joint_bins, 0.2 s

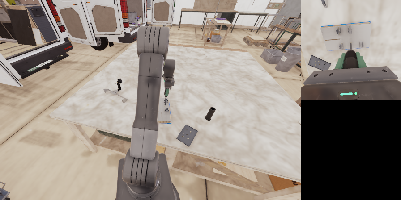R joints 17 44 74 0 62 84, 572 -225 177, -1 -1 -100, 98 -17 -1, 32. Torso joints 449. Base. Camera -85 -12 736, 72 -10 -68, -13 -99 0

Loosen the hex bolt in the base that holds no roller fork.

127 129 128 128 127 129 0 128 128 128 128
